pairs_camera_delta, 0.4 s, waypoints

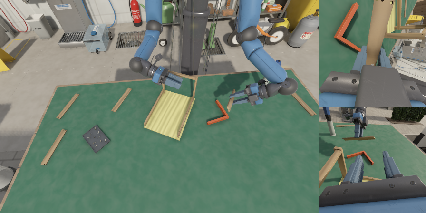R 93 -113 754, 91 40 -1, -25 55 -79, 46. L 389 -39 821, -73 21 65, -47 -85 -25, 29. Base. Camera 802, -6 -58 -81

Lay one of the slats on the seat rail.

R: position x=+34 y=-5 z=-5 rotation rx=+19.6 ry=+15.1 rz=-13.4 | L: position x=-67 y=-16 z=-14 rotation rx=-15.4 ry=-9.4 rz=+21.9 grip=-29 | base forward=+0 left=+0 turn_left=+0.0
